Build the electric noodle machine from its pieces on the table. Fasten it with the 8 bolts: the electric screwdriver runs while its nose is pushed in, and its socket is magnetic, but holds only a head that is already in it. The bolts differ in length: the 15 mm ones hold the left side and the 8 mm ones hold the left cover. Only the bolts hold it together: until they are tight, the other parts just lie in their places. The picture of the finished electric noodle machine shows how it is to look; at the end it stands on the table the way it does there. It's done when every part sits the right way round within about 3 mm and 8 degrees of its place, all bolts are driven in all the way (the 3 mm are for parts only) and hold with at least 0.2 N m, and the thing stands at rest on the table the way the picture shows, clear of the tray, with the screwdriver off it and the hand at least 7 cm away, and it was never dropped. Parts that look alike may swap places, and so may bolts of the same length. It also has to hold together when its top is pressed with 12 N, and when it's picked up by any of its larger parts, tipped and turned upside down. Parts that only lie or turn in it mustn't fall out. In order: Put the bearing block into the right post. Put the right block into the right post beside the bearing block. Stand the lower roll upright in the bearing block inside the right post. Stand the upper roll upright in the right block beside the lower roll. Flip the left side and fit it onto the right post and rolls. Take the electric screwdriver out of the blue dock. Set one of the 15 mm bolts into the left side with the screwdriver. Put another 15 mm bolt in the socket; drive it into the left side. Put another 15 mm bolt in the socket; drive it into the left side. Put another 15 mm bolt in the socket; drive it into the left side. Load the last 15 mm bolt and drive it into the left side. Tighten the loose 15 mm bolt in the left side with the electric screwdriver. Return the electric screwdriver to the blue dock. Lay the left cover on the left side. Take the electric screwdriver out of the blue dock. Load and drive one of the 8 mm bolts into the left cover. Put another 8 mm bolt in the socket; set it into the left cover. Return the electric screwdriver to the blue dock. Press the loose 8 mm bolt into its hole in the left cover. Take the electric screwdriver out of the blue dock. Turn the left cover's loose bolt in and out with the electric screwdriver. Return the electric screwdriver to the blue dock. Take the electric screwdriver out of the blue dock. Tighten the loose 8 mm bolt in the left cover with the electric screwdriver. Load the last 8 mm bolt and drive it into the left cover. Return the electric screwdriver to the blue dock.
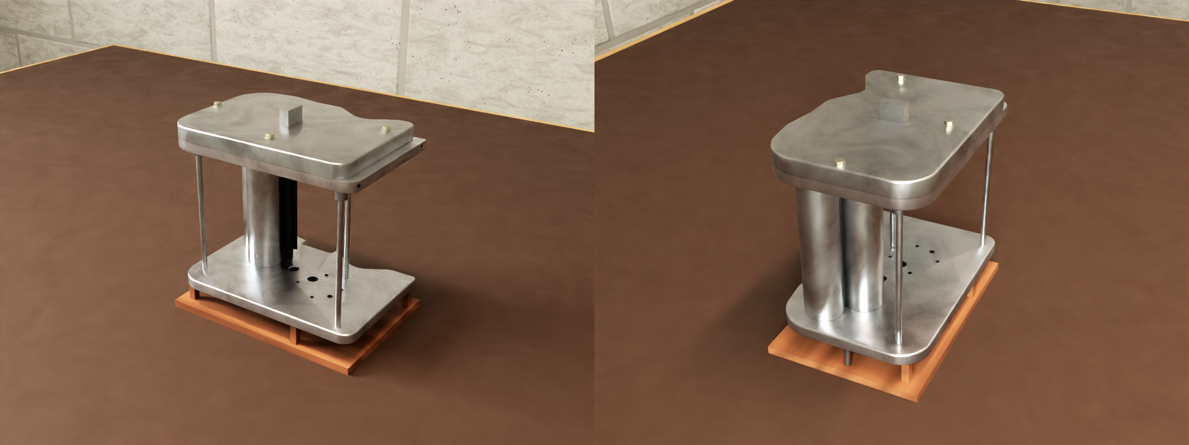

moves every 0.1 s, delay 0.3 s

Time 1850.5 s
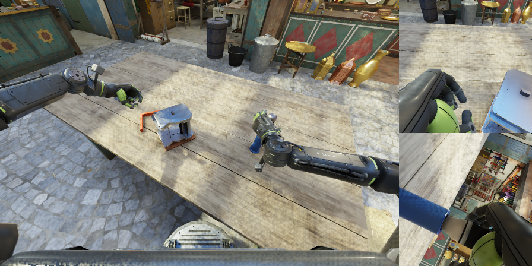C550 R575608351573534559436503577064t515508624i521586626m504586625r488587621l472589609e622571272 L436597370559579483478495402004t517467607i518439608m507457574r490460566l479461560e384546282 E500550

Rt500506500i500496500m500495500r500495500l500493500
hold
R500499499i500496500m500495500r500495500l500494500
Rt500504500i500495500m500495500r500495500l500494500
Rt500504500m500495500r500495500l500493500
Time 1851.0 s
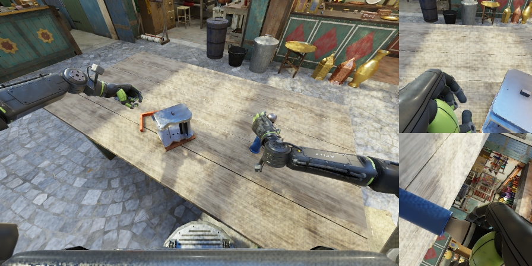C550 R575609352573534559436503577062t515509624i521586626m504586625r488586621l472587609e622571272 L436597370559579483478495402004t517467607i518439608m507457574r490460566l479461560e384546282 E500550

Rt500504500i500495500m500495500r500495500l500494500
Rt500504500i500495500m500495500r500495500l500494500
Rt500504500i500494500m500495500r500495500l501494500
Rt500504500i500494500m500495500r500495500l501494500
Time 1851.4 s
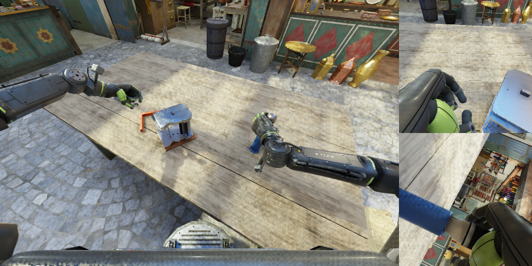C550 R575609352573534559436503577049t515515624i521580626m504578625r488579621l472577609e622572272 L436597370559579483478495402004t517467607i518439608m507457574r490460566l479461560e384546282 E500550

Rt500504500i500494500m500495500r500495500l500495500
Rt500504500i500494500m500495500r500495500l500495500
Rt500504500i500494500m500495500r500495500l500495500
Rt500504500i500494500m500495500r500495500l500495500
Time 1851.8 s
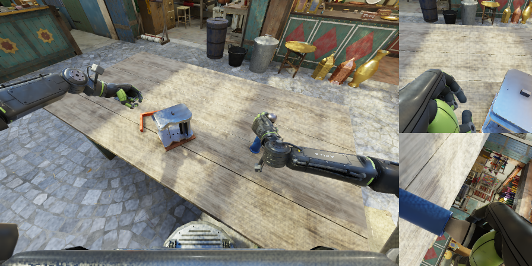C550 R575609351573534559436503577038t515520624i521573626m504572625r488573621l473570609e622572272 L436597370559579483478495402004t517467607i518439608m507457574r490460566l479461560e384546282 E500550

Rt500504500i500494500m500495500r500495500l500496500
Rt500504500i500494500m500495500r500495500l500496500
Rt500505500i500494500m500495500r500495500l500496500
Rt500505500i500494500m500495500r500495500l500496500
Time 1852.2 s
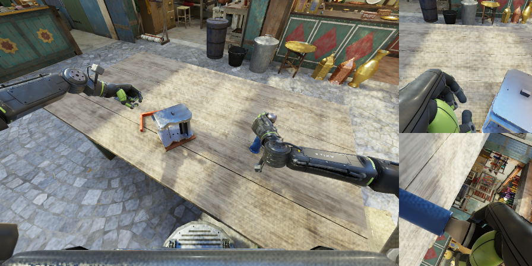C550 R575609351573534559436503577026t515524624i521565626m504566625r488566621l472564609e622572272 L436597370559579483478495402004t517467607i518439608m507457574r490460566l479461560e384546282 E500550

Rt500505500i500494500m500495500r500495500l500496500
Rt500505500i500493499m500495500r500495500l500495500
Rt500505500i500494499m500495500r500495500l500495500
Rt499500500i500497500m500495500r500495500
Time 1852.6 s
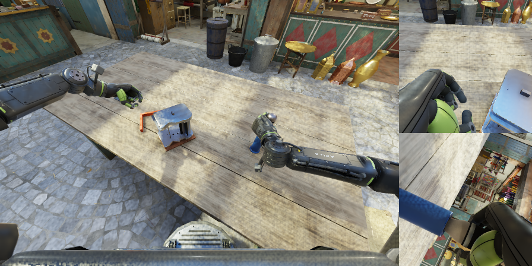C550 R575609352573534559436503577014t515530624i521558626m504560625r488560621l472559609e622572272 L436597370559579483478495402004t517467607i518439608m507457574r490460566l479461560e384546282 E500550

Rt500499500i500499500m500495500r500495500
Rt501514496i499492497m500498499r500494500l501497500
Rt503528489i499485493m500496496
Rt505536483i499481491m500495495
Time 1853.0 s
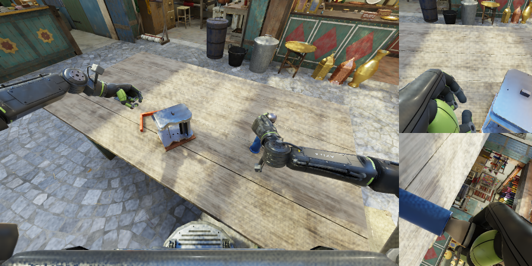C550 R575609352573534559436503577006t515533625i521554626m504554625r488554622l472553609e622572272 L436597370559579483478495402004t517467607i518439608m507457574r490460566l479461560e384546282 E500550

Rt504530486i499484492l501498499
Rt503526488m500498499l501497499
Rt503525489i500484492
Rl500499500
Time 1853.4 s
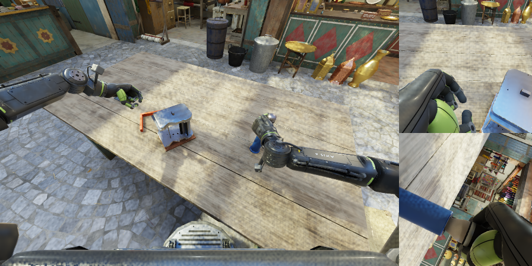C550 R575609351573534559436503577000t516540622i520550624m504549622r488548622l472551609e622571272 L436597370559579483478495402004t517467607i518439608m507457574r490460566l479461560e384546282 E500550

hold
Rl501499500
R499498500501500500500
hold
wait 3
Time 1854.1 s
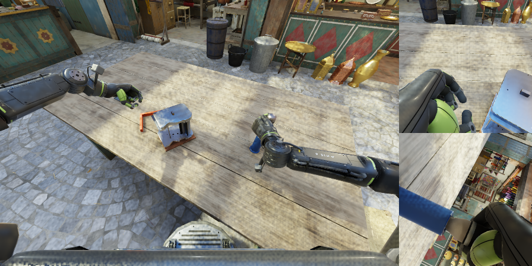C550 R575612355573534559436504577000t515540622i519549624m504548621r488548622l472549609e622574275 L435600373559579483479495402004t517467607i518439608m507457574r490460566l479461560e384549285 E500550

R499497500
R500495500l501499499
R500492501t503525489
R500488501t503524489
R500484500
R500480499m501498500
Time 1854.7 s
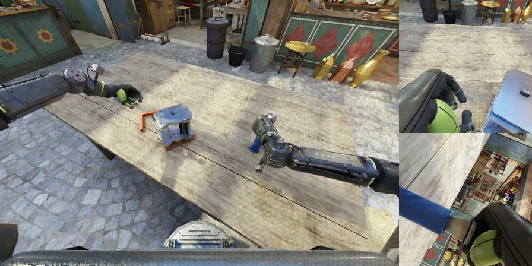C550 R575612355573533560436504577000t515541622i519550624m504548621r488548622l472549609e622574275 L435600373559579483479495402004t517467607i518439608m507457574r490460566l479461560e384549285 E500550

R500476499i500484492l500499500
R500472500m500498499
R499467500
R498465499t502524489i498485493l501498500
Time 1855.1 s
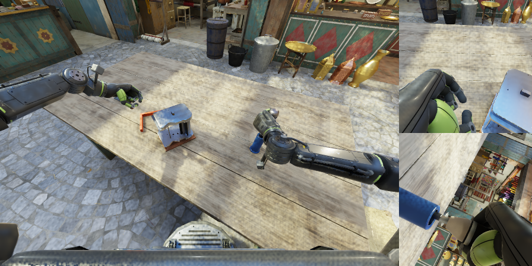C550 R575602352573533559436504577000t515541622i519550624m505548622r488548622l472549608e622569272 L436597370559579483478495402004t517467607i518439608m507457574r490460566l479461560e384546282 E500550

R498463498
R499462498e501483505
R499464499
R500469499i499483492
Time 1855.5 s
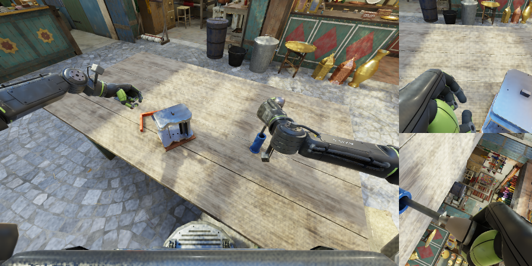C550 R574592355573533560436504577000t516541622i521549624m504547621r488548622l472549609e623568276 L435600373559579483479495402004t517467607i518439608m507457574r490460566l479461560e384549285 E500550

R500475499t501524489
R500482498
R500489498
hold
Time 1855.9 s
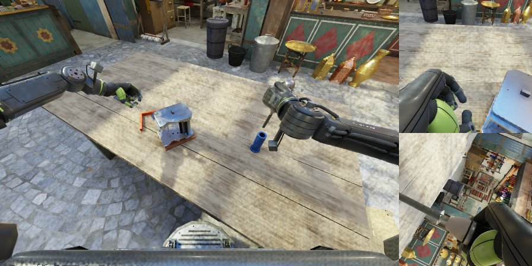C550 R573574353574533559437503578000t516541622i520550624m504547621r488548622l472548609e622558275 L435596373559579483477496403004t517467607i518439608m507457574r490460566l479461560e382546285 E500550

R500498499l502499499
Rt501523490
hold
hold
Rl500499500
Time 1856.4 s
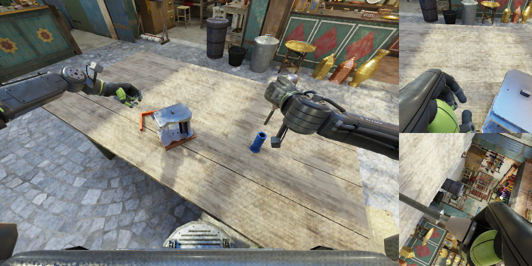C550 R573571353574533559437503578000t515541622i520550624m504547622r488548622l472548609e622557275 L435596373559579483477495403004t517467607i518439608m507457574r490460566l479461560e382546285 E500550

hold
hold
hold
hold
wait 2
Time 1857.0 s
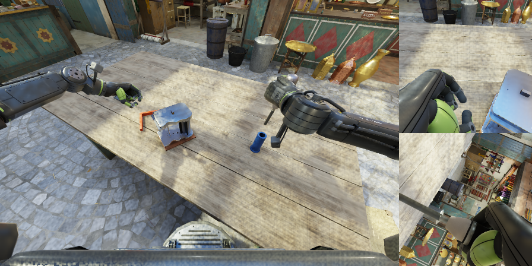C550 R573571353574533559437503578000t515541622i520550624m504547622r488548622l472547608e622556275 L435596373559579483477495403004t517467607i518439608m507457574r490460566l479461560e382546285 E500550

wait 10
Rt501522491
hold
hold
hold
hold
hold
Rt500523490
Rl501499499
hold
hold
Rl501499500
Rt501522491
hold
Rl500499500
hold
hold
hold
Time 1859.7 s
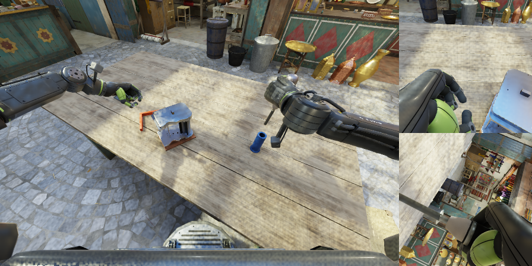C550 R573571353574533559437503578000t515540622i520550624m504547622r488548622l472547608e622557275 L435596373559579483477495403004t517467607i518439608m507457574r490460566l479461560e382546285 E500550

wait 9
Rt500522491
hold
hold
hold
hold
hold
hold
Rl500498499
hold
hold
hold
hold
hold
R500497499
R500493499
R501487499
R501479499
R502474499l499499500
R501472498
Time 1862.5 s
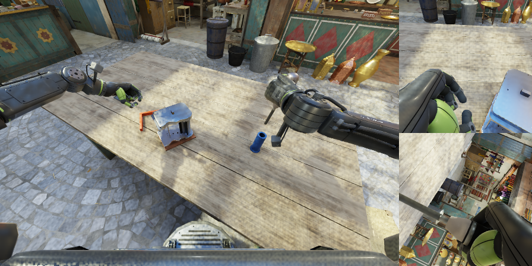C550 R573569353574533559437503578000t515540622i520549624m504547622r488548622l472547608e622556275 L435596373559579483477495403004t517467607i518439608m507457574r490460566l479461560e382546285 E500550

R500475498
R500482498
R501489498
hold
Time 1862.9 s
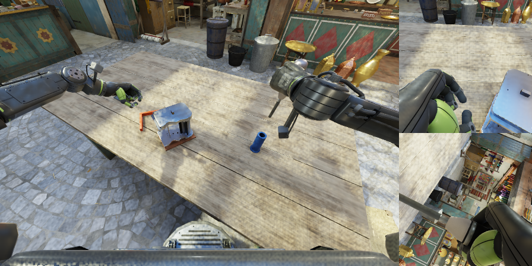C550 R574558353574533559437503578000t515540622i520549624m504547622r488548622l472547608e621552276 L435596373559579483477495403004t517467607i518439608m507457574r490460566l479461560e382546285 E500550

R500497499
hold
hold
hold
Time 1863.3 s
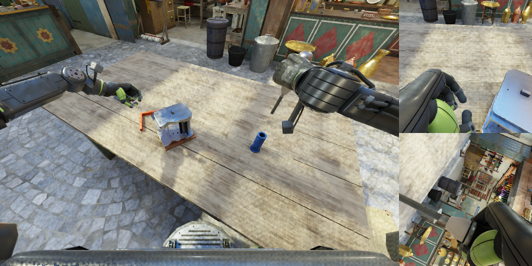C550 R574556353574533559437503578000t515540622i520549624m504547622r488548622l472547608e621551276 L435596373559579483477495403004t517467607i518439608m507457574r490460566l479461560e382546285 E500550

Rl499498499
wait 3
Rt501521491 B501504498
B503510495
B505517492
R496498500499500500500 B507524489
R496498499 B509530486
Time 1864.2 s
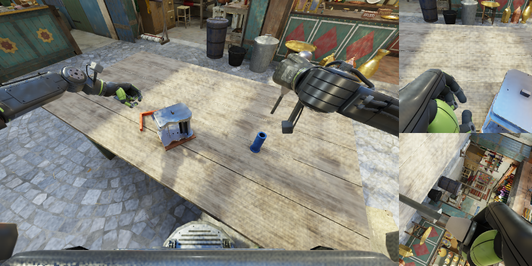C550 R574556353574533559437503578000t515540622i520549624m504547622r488548622l472547608e621551277 L435596373559579483477495403004t517467607i518439608m507457574r490460566l479461560e382546285 E500550

B510536482
B512542480
B514547477
B516552475
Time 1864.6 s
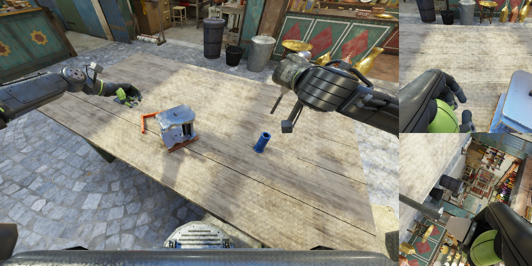C549 R569557354574534558437503578000t515540622i520550624m504547622r488548622l472547608e616552278 L430597375559579482477495403004t517467607i518439608m507457574r490460566l479461560e377548288 E500550

Ri499483491 B517556473
B518559471
Ri499483492 B518562470
Ri498485493 B519565469
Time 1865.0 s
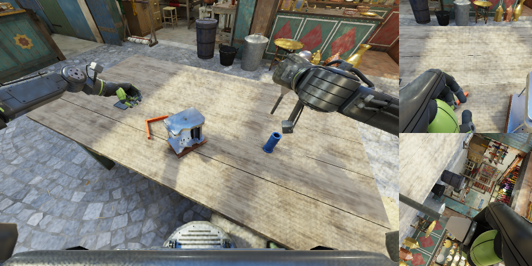C550 R570556354574533559437503578000t515540622i520550624m504547622r488548622l472547608e618551279 L431596375559579483477495403004t517467607i518439608m507457574r490460566l479461560e379547287 E500550

B520566468
Ri498484492 B521567467
Ri497485493 B521567467
Rl498497499 B521567468
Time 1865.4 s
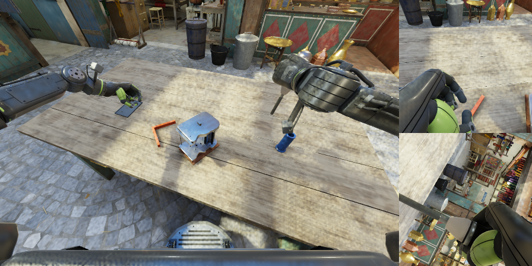C550 R571558353575533557439503579000t515540622i521549624m504547622r488548622l472547608e617553276 L433598377558579481475495403004t517467607i518439608m507457574r490460566l479461560e378548290 E500550

B520566468
B519565469
Rl498497499 B519562470
B518559472
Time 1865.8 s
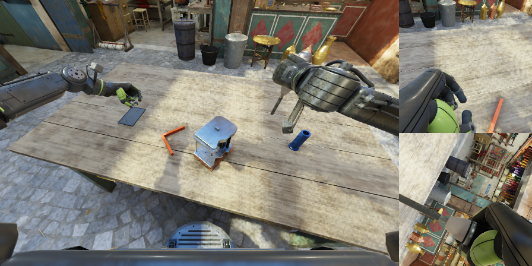C549 R571557359574533558437504578000t515540622i523549624m504547621r488548622l472547608e618552283 L432597380559579482477495403004t517467607i518439608m507457574r490460566l479461560e379548292 E500550

B517555473
Rt501521491l498498500 B515551475
B514546478
B512541480
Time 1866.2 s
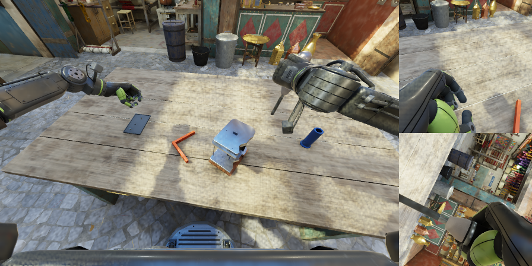C550 R571558351574533558438504578000t515540622i523549624m504547621r488548622l473547607e618554275 L432599373559579482477496403004t517467607i518439608m507457574r490460566l479461560e379549286 E500550

Rl499497499 B510535483
B508529486
B506522489
Rl499497499 B505516492
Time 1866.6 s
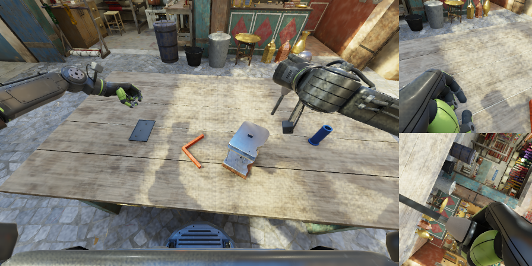C551 R571560351575533558438504578000t516540622i523549624m504547621r488548622l472548608e618555275 L432600374559579482476495403004t517467607i518439608m507457574r490460566l479461560e379550286 E500550

B503509496
hold
Rt501521491
hold
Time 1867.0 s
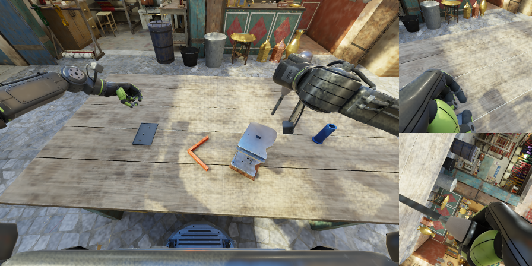C550 R573559349574533558438504578000t516540622i523549624m504547621r488548622l473547607e620554273 L434599371559579482477495403004t517467607i518439608m507457574r490460566l479461560e381549283 E500550

R500498499i496485492
Rt502521491
hold
Ri497485493
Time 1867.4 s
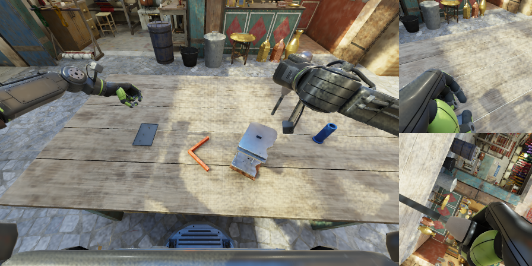C550 R573559349574533558437503578000t516540622i523549624m504547621r488548622l473547607e620554273 L434599370559579482477496403004t517467607i518439608m507457574r490460566l479461560e381549283 E500550

hold
Ri497484492
Ri498482491
hold
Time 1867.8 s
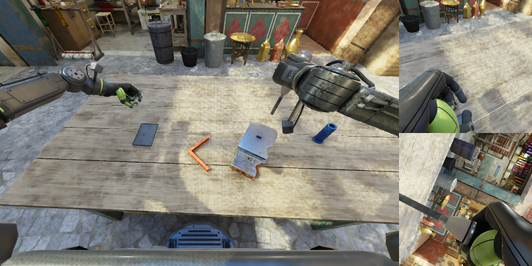C550 R573559350574533558437504578000t516541622i522549624m504547621r488548622l473547607e620554273 L434599370559579482477495403004t517467607i518439608m507457574r490460566l479461560e381549283 E500550

Ri498483492
hold
hold
Ri499482491
hold
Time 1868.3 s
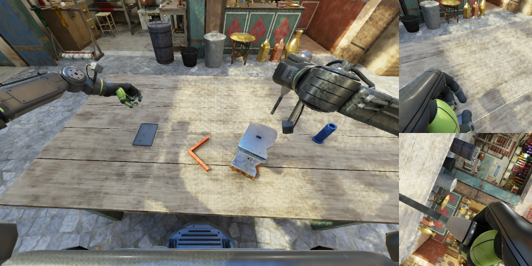C550 R573559350574533558437504578000t515541622i521549624m504547621r488548622l473546607e620554273 L434599370559579482477495403004t517467607i518439608m507457574r490460566l479461560e381549283 E500550

hold
hold
hold
hold
Rl498498500
hold
hold
Rl499498499
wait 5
Rl498498500
L499500499500500501500
L496503499500502503500
L492508499501504506500
L487515500501507511500
L483522501501509516500
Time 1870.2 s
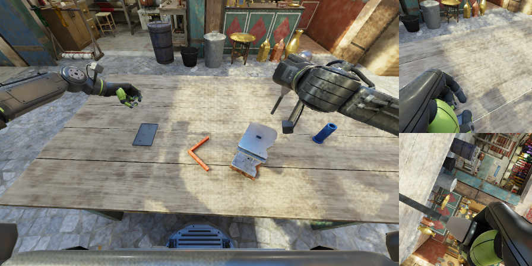C550 R573559350574533558437504578000t515541622i520549624m504547621r488548622l472547608e620554273 L433599370558580482477495403004t517467607i518439608m507457574r490460566l479461560e381549283 E500550

L479528504502511519500
L476533505503512521500
L475533503503513522500
L476531501504513522500e511501511
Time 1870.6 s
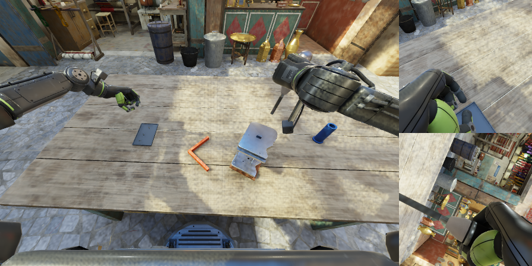C550 R573559350574533558437504578000t515541622i520549624m504547621r488548622l472547608e620554273 L426608371540589478467491406004t517467607i518439608m507457574r490460566l479461560e383550286 E500550

L479527501504511520500
L482522501504509516500
L488517499503507511500
L493510498502504507500
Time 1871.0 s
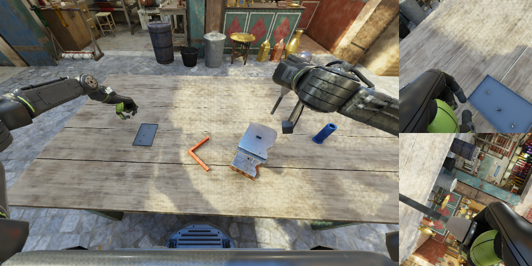C550 R574557353574533558437504578000t515541622i520549624m504547621r488548622l472547608e621552277 L416621376507597478454483413004t517467607i518439608m507457574r490460566l479461560e390550293 E500550

L498504499
hold
L500498499
Ri499482491
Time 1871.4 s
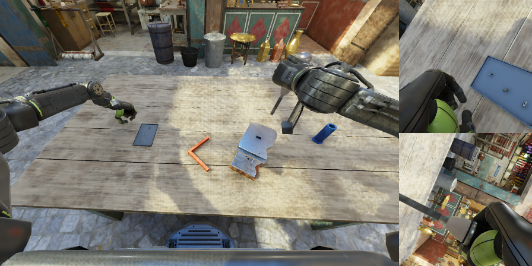C550 R573559350574533558437504578000t515541622i520549624m504547621r488548622l472547608e620554273 L409629373490598482449479416004t517467607i518439608m507457574r490460566l479461560e389553292 E500550

hold
hold
Rl499498499
hold
hold
Rl499497499
hold
hold
Ri499481490
hold
Rl498498500
Ri499482491
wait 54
Rt502521491
hold
hold
L501499499501501500500
L503501500502503500500
L507504501503505499500
